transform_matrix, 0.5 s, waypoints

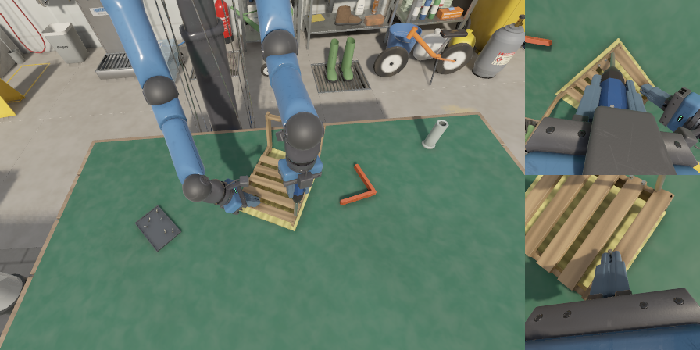R 594 -29 73, 0 65 -76, 100 0 0, 2. L 679 79 211, -1 0 -100, -6 -100 0, 34. Base. Camera 1006 -95 802, -56 14 -81, 33 94 -6
right matrix: 0.005 1.000 -0.002 0.594 0.763 -0.002 0.647 -0.029 0.647 -0.005 -0.763 0.073; gripper: 0.002
left matrix: 0.998 -0.059 -0.013 0.679 -0.059 -0.998 -0.001 0.079 -0.013 0.002 -1.000 0.211; gripper: 0.034
base: 0.000 0.000 0.000

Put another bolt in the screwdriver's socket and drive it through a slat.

right matrix: 0.005 1.000 -0.003 0.595 0.764 -0.001 0.645 -0.029 0.645 -0.006 -0.764 0.071; gripper: 0.004
left matrix: 0.998 -0.059 -0.014 0.679 -0.059 -0.998 -0.003 0.079 -0.014 0.004 -1.000 0.204; gripper: 0.024
